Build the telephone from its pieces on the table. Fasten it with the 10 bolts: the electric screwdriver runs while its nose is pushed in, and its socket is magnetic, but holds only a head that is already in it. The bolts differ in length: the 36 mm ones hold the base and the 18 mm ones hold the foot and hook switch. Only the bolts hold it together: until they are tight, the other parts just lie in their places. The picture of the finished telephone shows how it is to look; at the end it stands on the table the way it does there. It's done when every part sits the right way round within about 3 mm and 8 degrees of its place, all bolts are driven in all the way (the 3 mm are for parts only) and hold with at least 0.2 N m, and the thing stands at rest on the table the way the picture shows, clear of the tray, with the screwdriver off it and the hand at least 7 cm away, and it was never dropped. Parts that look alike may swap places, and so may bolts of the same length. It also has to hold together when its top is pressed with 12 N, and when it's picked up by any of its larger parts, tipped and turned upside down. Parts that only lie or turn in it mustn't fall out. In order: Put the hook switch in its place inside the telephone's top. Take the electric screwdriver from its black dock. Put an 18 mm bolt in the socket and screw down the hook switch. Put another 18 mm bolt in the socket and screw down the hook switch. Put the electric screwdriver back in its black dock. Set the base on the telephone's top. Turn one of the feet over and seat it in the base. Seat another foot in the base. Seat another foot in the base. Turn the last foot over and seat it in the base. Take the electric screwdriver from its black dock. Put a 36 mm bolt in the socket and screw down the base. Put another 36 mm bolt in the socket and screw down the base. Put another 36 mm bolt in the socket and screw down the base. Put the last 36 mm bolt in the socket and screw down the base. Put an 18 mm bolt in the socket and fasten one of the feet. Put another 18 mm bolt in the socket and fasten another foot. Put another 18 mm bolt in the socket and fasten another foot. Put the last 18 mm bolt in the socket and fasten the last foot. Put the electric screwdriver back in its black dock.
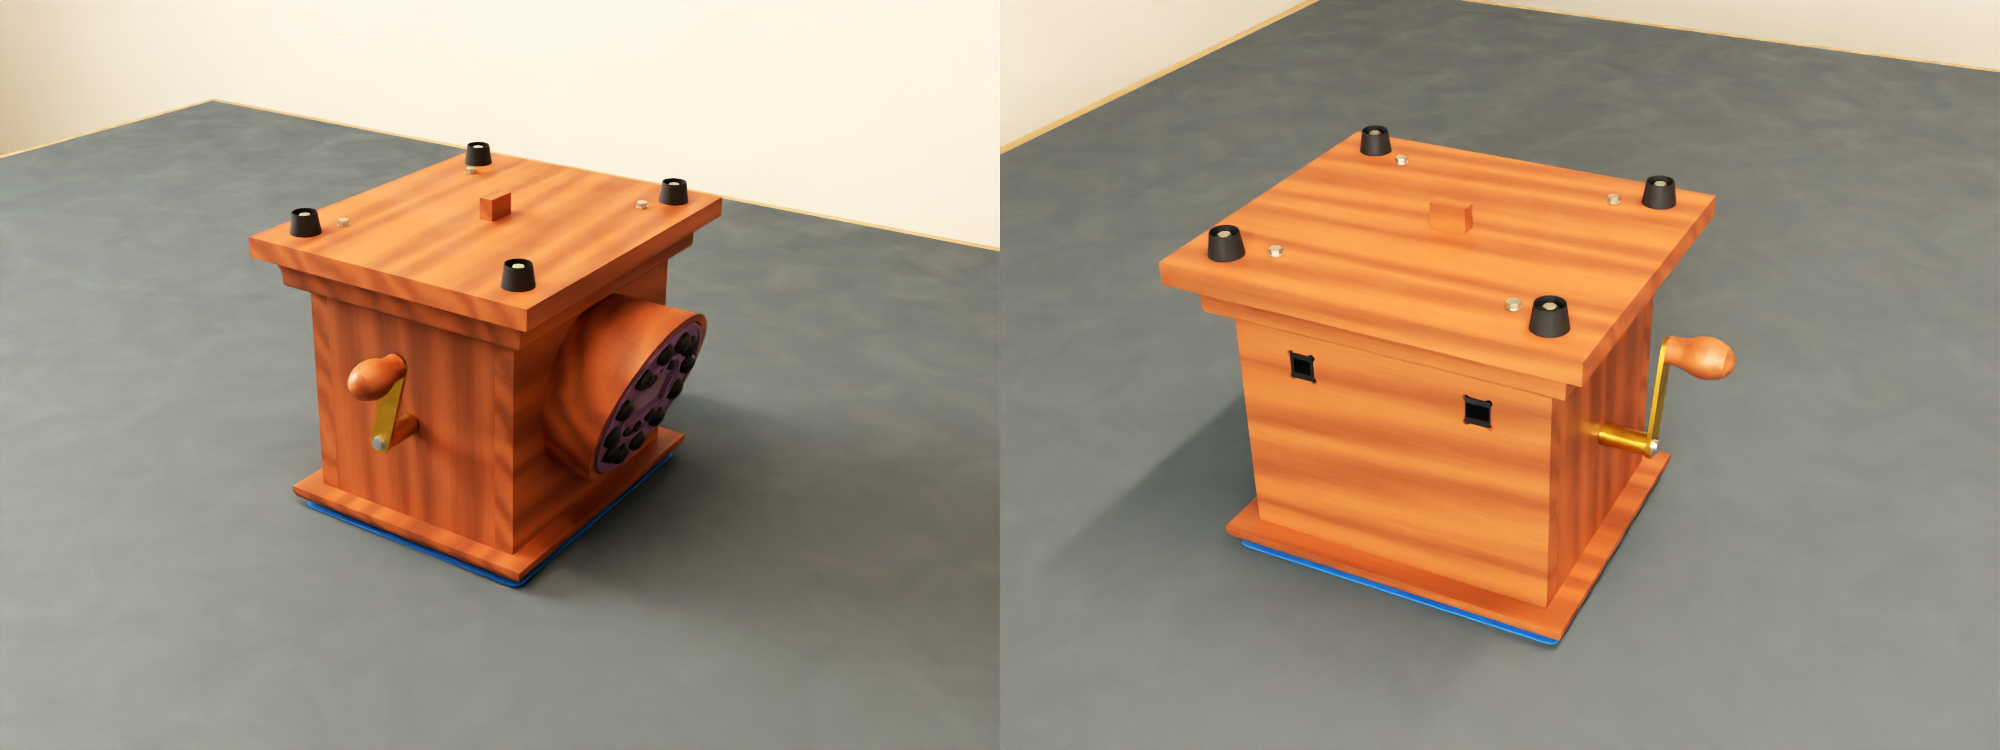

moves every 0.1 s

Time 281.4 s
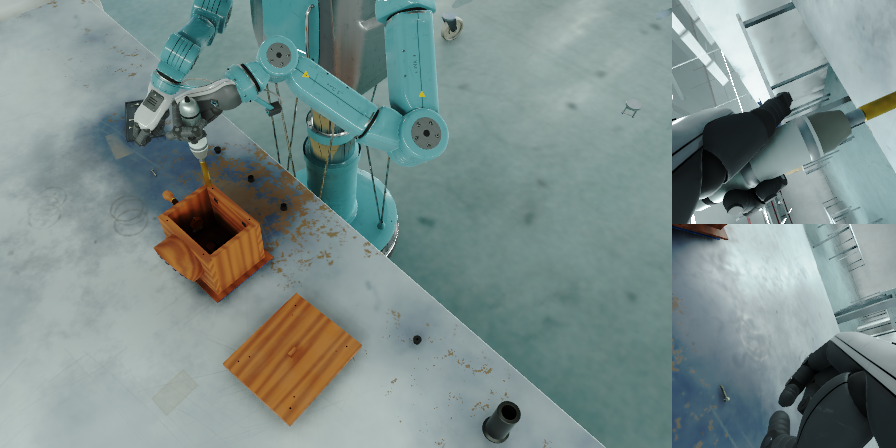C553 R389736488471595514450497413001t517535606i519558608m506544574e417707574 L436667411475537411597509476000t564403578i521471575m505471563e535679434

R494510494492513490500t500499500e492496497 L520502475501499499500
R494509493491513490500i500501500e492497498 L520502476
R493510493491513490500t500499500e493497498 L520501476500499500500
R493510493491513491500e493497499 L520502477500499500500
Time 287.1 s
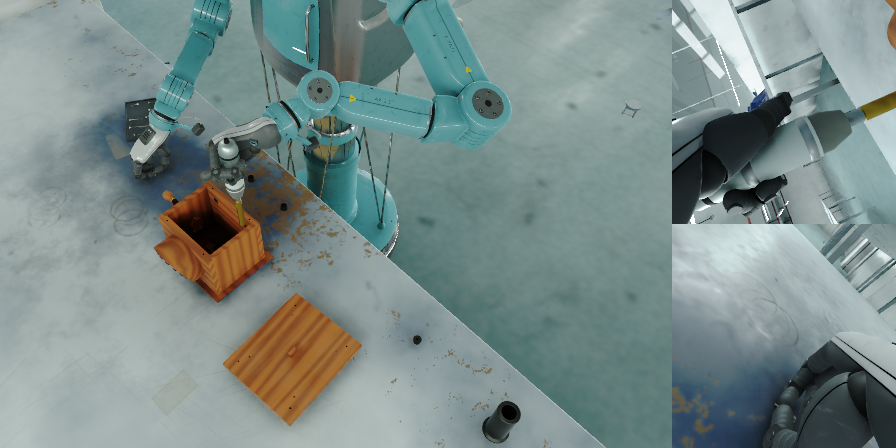C553 R387759480496600496423495436000t518540604i519553606m507544568e418707570 L453669391477536410597508479000t564403578i521470575m505471563e558665434

Rt501504499m500500497
Ri501495499m500500497
Rt500505498m500500497
Ri500495498
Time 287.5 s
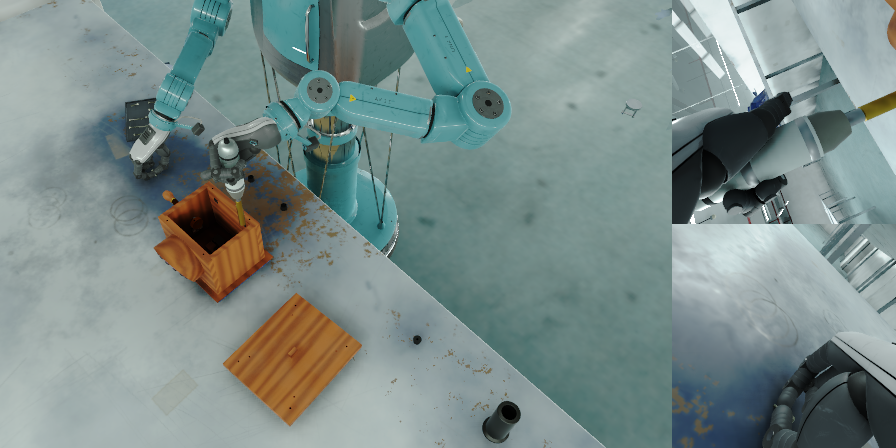C553 R387759480496600496423495436000t518540605i520553607m507544564e418707570 L453669391477536410597508479000t564403578i521470575m505471563e558665434

Rm500501498
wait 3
R500501501
hold
hold
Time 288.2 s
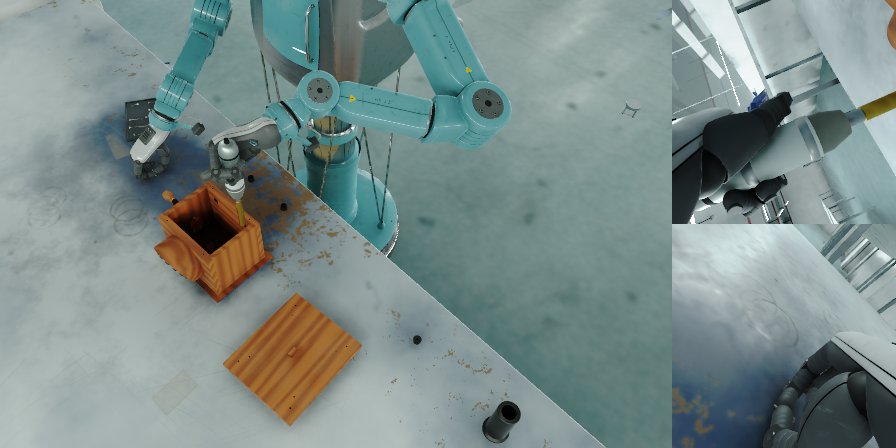C553 R387759480496600496423495436000t518540605i519553607m507545563e418707570 L453669391477537410597508479000t564403578i521470575m505471563e558665434

R500500500
R500499500
R500498500i501495497
R500497500
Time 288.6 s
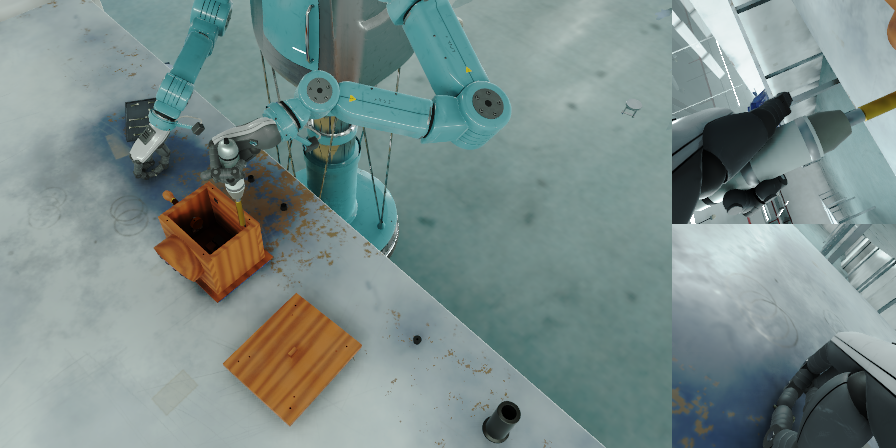C553 R387759480496600497423495436000t518540605i519553607m507545563e418707570 L453669391477537410597508479000t564403578i521470575m505471563e558665434

R500496501
R499496501
R499497500
hold
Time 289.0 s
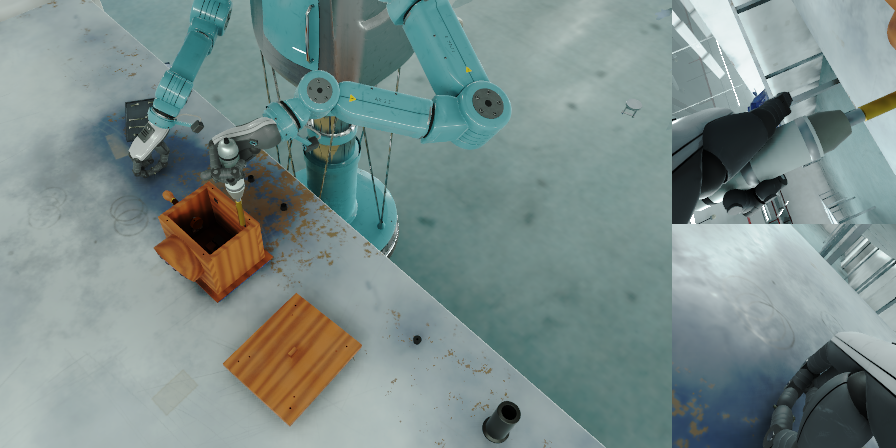C553 R387757480496600497423495436000t518540605i519553607m507545563e418707571 L453669391477536410597508479000t564403578i521470575m505471563e558665434

hold
hold
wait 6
R500495500t501504498i501496498
R500487500t501503499i501497498
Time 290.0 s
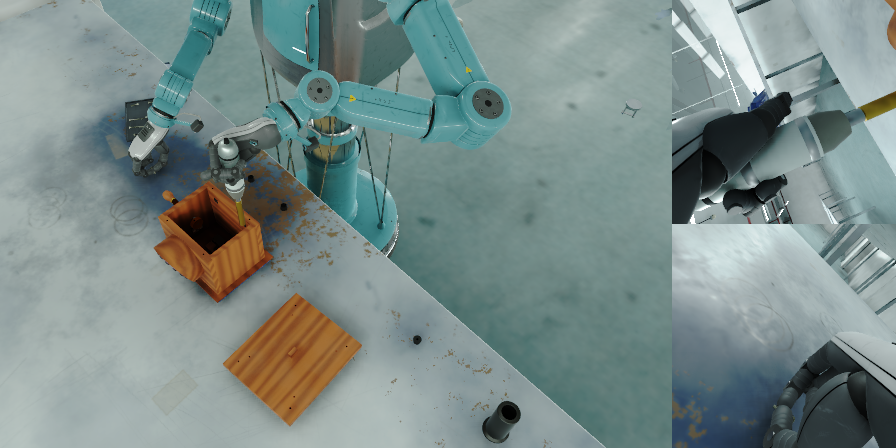C553 R387756480496600497423495436000t518540605i519553607m507545563e418707570 L453669391477537410597508479000t564403578i521470575m505471563e558665434

R500486500t500502499i500498499
hold
Ri500499499m500500501
Rt500501500m500500502
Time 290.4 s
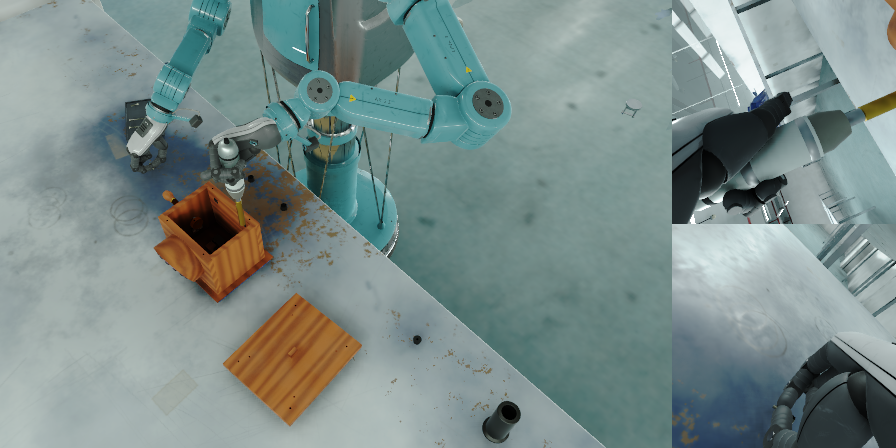C553 R387753480496600497423495436000t518540605i519553607m507545563e418706571 L453669391477537410597508479000t564403578i521470575m505471563e558665434

Rm500500503
hold
Rm500499502
Ri500499500
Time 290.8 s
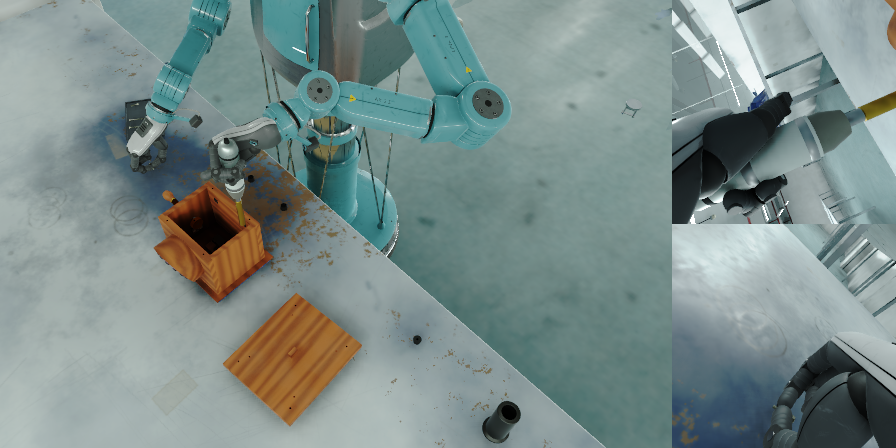C553 R387753480496600497423495436000t518540605i519553607m507544566e418706571 L453669391477537410597508479000t564403578i521470575m505471563e558665434

Rm500500502
hold
Rm500500501
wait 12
Rm500500501
hold
hold
hold
hold
hold
hold
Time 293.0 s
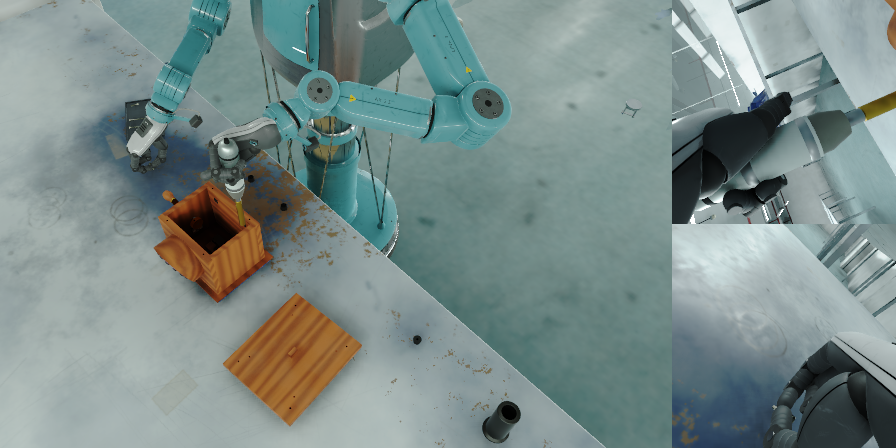C553 R387753480496600497423495436000t518540605i519553607m507544568e418706571 L453669391477537410597508479000t564403578i521470575m505471563e558665434

Ri500498499
hold
hold
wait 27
R500496501500499500500 L499499502
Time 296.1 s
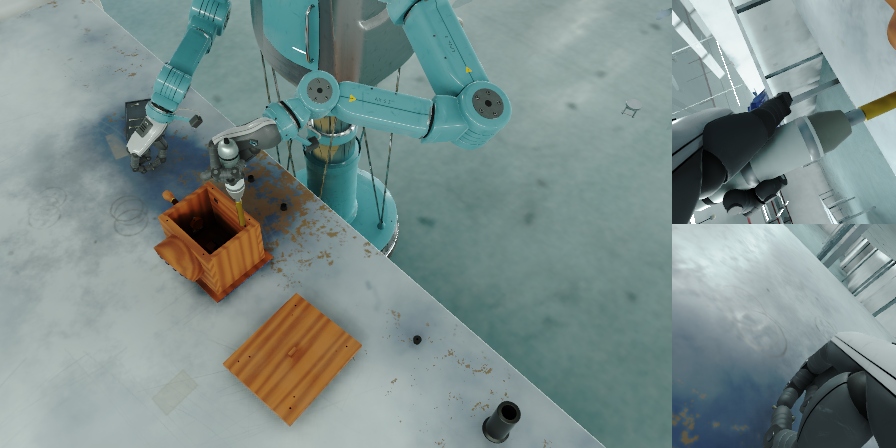C553 R387753480496600497423495436000t518540606i519553607m507544568e418706571 L453669391477537410597508479000t564403578i521470575m505471563e558665434

R501491501 L497499504
R503487501501495500500 L494499507
R505485500501491500500e489496505 L492498509501500500500
R507487500501487501500 L489497513
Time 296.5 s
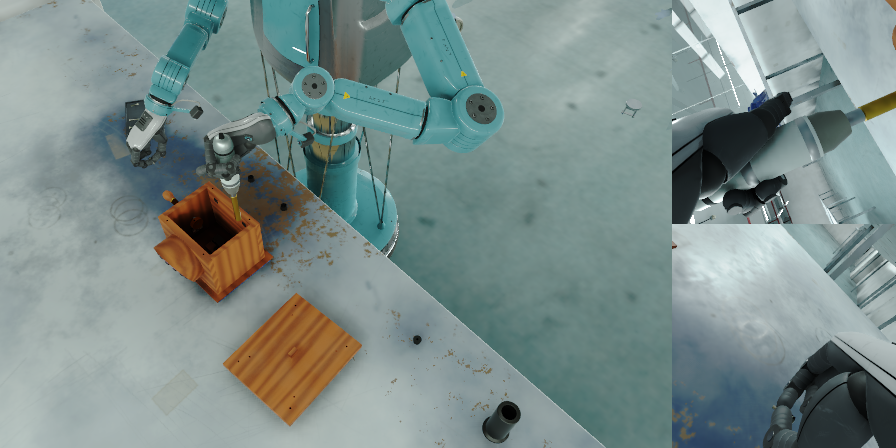C553 R389748480496600497430495429000t518540606i519553607m507544568e415706572 L451669394477537410597508479000t564403578i521470575m505471563e555667434

R510491501501484501500 L486497517
R511494502501482501500 L484496520
R511494503501482501500 L483496521
R511494503501481501500 L482496522
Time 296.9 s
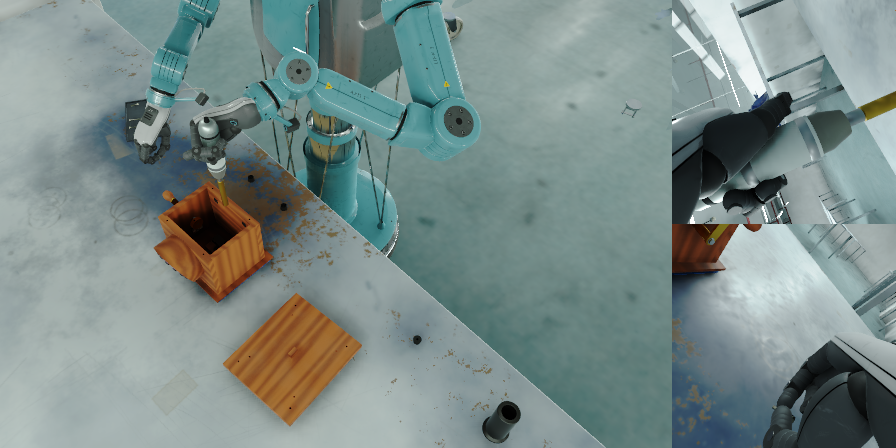C553 R393745481495600498450495414000t518540606i519553607m507544568e410704576 L444667402477537410597508479000t564403578i521470575m505471563e546673433

R511494503502482502500 L482497522
R510494504502482503500 L482497522
R510494505502482504500 L483497522
R510494506502482505500 L483496523
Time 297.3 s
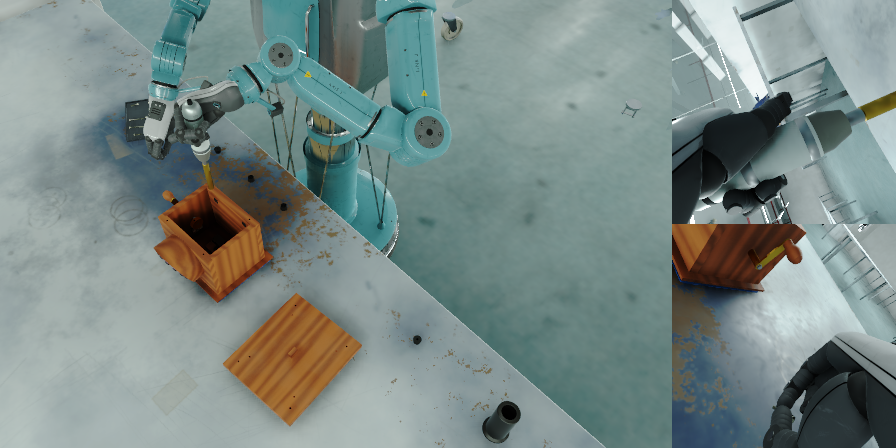C553 R397742483489599499474496403000t518540606i519553607m507544568e405702579 L436666411477537410597508479000t564403578i521470575m505471563e535678434

R510493506502483505500 L483497523
R509492506501483506500 L483497523
R508492506501484507500 L484497523
R507492506501484508500 L485495523
